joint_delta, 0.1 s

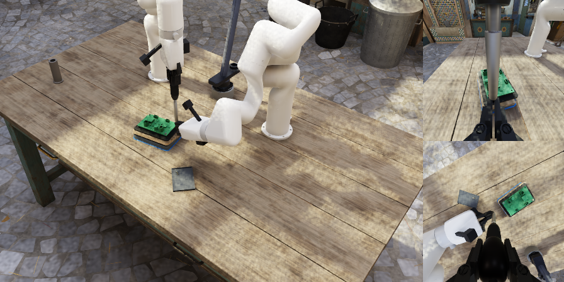R joints 38 17 16 78 -5 86 -100, 408 105 1102, 1 0 -100, -43 -90 -1, 34. L joints -40 10 40 143 70 68 -147, 410 129 898, -8 -92 -38, -100 9 0, 3. Camera 1283 988 1878, -59 -48 -65, -63 77 0

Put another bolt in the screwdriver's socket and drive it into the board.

R500500500502500499500477 L500504499499500500498497
